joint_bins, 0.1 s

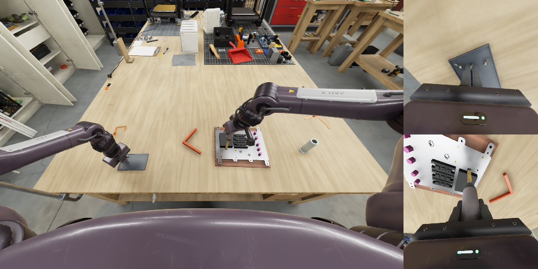R joints 99 45 -113 111 -56 -15 130, 514 -137 182, 35 14 -93, -38 92 0, 36. L joints 67 67 -100 86 -58 -7 -9, 423 414 15, 0 0 -100, 89 -46 0, 3. Torso joints 767. Base. Head 0 55. Camera 128 1 707, 57 0 -82, 0 -100 0

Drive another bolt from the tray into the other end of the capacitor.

127 128 128 127 129 128 127 0 128 128 128 128 128 128 128 0 128 128 128 128 128 128
